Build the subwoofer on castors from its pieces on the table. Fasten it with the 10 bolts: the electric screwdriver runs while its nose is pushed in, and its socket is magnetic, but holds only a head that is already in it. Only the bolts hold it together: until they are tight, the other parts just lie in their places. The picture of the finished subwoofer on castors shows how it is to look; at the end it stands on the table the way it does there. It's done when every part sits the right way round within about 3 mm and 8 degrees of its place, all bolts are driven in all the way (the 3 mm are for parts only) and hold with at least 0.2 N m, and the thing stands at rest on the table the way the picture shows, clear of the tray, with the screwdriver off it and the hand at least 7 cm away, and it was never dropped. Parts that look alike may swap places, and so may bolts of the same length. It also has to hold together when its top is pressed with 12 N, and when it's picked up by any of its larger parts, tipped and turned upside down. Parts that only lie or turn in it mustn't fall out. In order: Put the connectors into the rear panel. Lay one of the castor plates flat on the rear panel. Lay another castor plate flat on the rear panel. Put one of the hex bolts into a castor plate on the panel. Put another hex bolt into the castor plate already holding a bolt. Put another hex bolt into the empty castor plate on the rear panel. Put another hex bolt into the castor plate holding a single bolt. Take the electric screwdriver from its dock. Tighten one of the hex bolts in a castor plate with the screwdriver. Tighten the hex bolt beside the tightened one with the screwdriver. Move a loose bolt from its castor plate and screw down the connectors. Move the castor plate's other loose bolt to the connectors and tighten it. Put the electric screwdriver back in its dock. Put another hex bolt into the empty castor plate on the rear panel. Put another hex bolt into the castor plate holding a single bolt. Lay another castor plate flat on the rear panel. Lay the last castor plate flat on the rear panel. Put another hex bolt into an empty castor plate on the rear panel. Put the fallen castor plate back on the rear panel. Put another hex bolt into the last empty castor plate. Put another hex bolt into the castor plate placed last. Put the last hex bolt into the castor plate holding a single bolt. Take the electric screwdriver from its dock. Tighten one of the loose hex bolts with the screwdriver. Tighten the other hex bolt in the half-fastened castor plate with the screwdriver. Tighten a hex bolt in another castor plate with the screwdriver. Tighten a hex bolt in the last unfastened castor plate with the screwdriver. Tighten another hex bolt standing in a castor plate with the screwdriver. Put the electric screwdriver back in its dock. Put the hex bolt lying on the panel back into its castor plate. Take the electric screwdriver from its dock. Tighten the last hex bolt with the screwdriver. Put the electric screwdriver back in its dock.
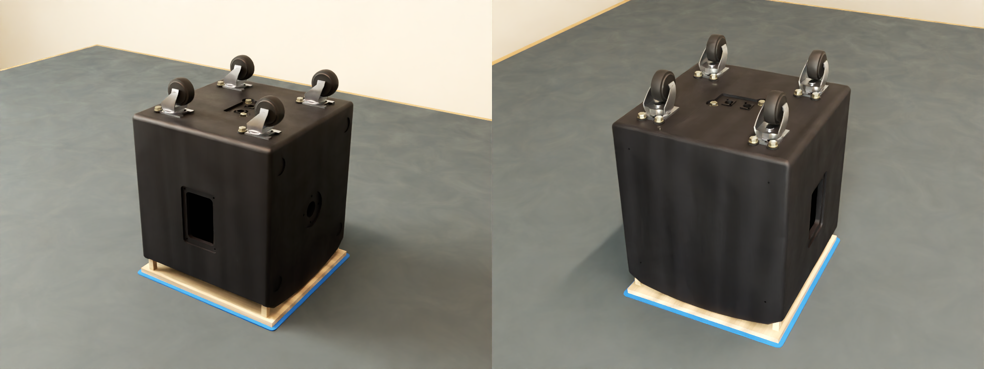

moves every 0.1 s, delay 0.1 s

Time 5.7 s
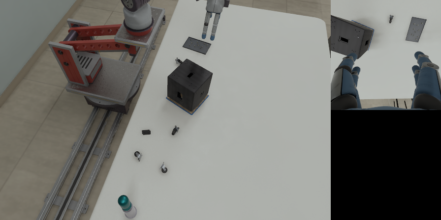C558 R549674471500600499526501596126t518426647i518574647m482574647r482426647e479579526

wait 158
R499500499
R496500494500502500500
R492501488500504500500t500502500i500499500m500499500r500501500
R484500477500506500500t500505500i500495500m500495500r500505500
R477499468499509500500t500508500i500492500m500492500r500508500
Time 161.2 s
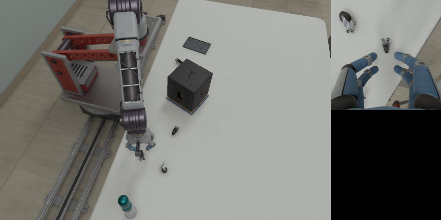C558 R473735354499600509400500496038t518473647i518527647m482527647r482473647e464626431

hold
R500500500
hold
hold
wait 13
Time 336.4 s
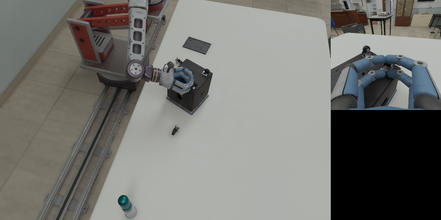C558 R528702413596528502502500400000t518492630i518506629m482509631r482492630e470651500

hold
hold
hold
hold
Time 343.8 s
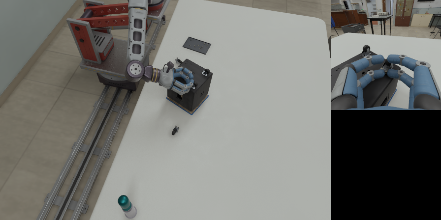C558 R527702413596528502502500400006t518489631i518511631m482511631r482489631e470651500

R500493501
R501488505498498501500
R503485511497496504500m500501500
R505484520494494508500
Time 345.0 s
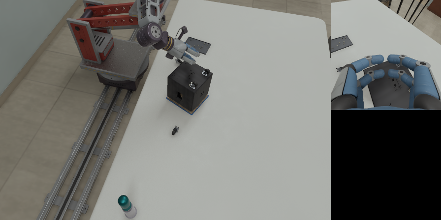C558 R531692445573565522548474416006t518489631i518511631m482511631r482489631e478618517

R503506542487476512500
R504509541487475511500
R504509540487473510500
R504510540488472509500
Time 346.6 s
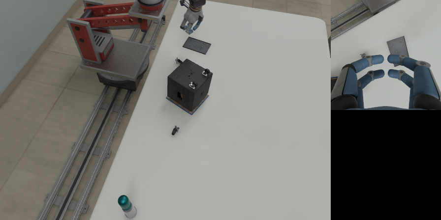C558 R530709509491598519562491578006t518489631i518511631m482511631r482489631e498588559

R501527522497462502500
R502529521498462502500
R503529521498462502500
R503530521499462502500
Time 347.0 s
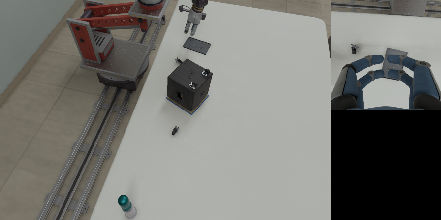C558 R530720518480598507512496599006t518489631i518511631m482511631r482489631e503588563

R503530521500462502500
R503529522500462501500
R503527521501462501500
R503527518501467501500
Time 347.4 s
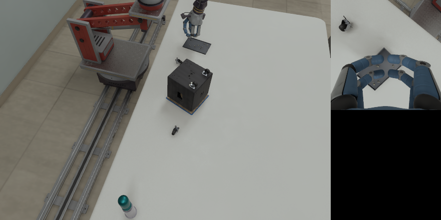C558 R531733527477597494458496591006t518489631i518511631m482511631r482489631e510590564

R503526514501475501500
R502523510501484500500
R502520505501492500500
R501514502500497500500
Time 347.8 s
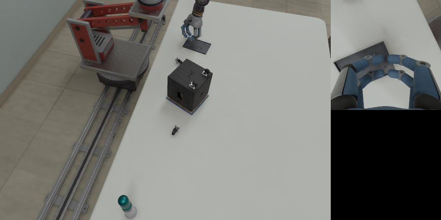C558 R533743532479597489431493572006t518489631i518511631m482511631r482489631e518594563

R500508500
hold
R500501499
hold
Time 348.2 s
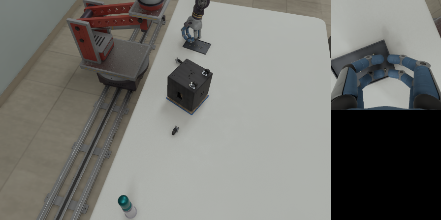C558 R533746532479597488430493571006t518489631i518511631m482511631r482489631e521597561

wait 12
R500502500
R500504500
R500505499501500500500
R500505499
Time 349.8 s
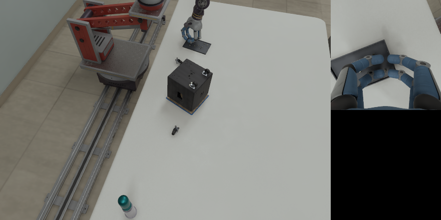C558 R533747532479597488430493571006t518489631i518511631m482511631r482489631e522597560

R500505500
R500504500
R500503500
hold
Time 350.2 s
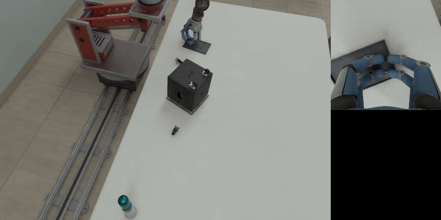C558 R533749532479597489430493571006t518489631i518511631m482511631r482489631e523599559

R500501500
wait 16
R500500500500501500500
R500500501500503500500
R500500501500503500500
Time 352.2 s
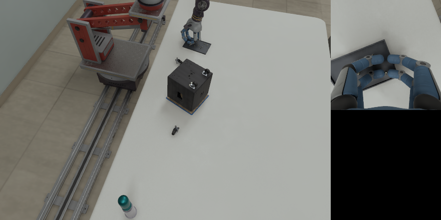C558 R533750532479597489430493571006t518489631i518511631m482511631r482489631e523599558

R500500500500502500500
R500500500
hold
hold
hold
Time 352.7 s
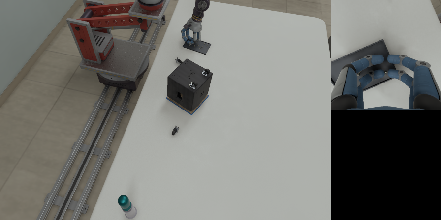C558 R533750532479597490433493573006t518489631i518511631m482511631r482489631e523599558

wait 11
R500500500500501500500
R500500500500502500500
hold
Rt500503500i500497500m500497500r500503500
Rt500505500i500495500m500495500r500505500
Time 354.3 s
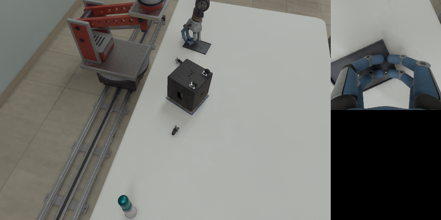C558 R533750532478597490434493575006t518489631i518511631m482511631r482489631e523599558

Rt500505500i500495500m500495500r500505500
Rt500504500i500495500m500498500r500502500
Rt500500499i500498498m500498498r500502498
Rt500499499i500499498
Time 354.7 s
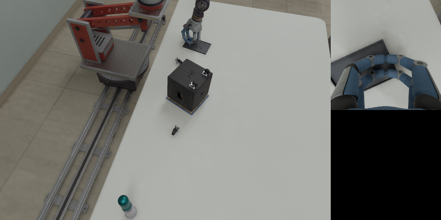C558 R533749532478597490434493575000t518494631i518507632m482509631r482492631e523599558

hold
hold
hold
hold
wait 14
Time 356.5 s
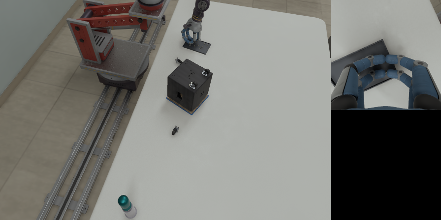C558 R533750532478597490434493575000t518492630i518507630m482509631r482491631e523599558

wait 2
R500499500t500502499i500497499m500495498r500505498
R501496499i500497498
R500491499500501499500r500505497
R500485499500503499500i500497498m500495497
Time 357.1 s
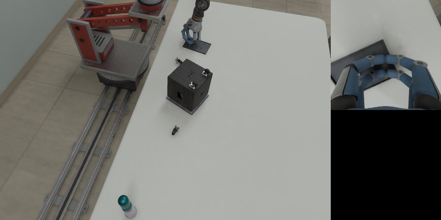C558 R533748532479597490434493575000t518493630i518506630m482509631r482491631e523599559

R498479497500507499500
R498476494501515499500
R497476491502522499500
R497478490502527498500
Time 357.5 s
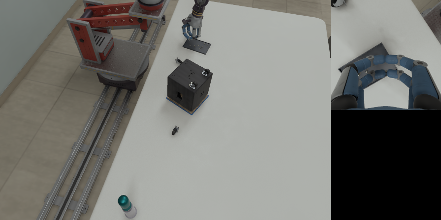C558 R532740530479598494446494584000t518493630i518506629m482509631r482491631e516594562

R498478490502530497500
R498477489502533497500
R500476487503534497500
R500476488504535497500
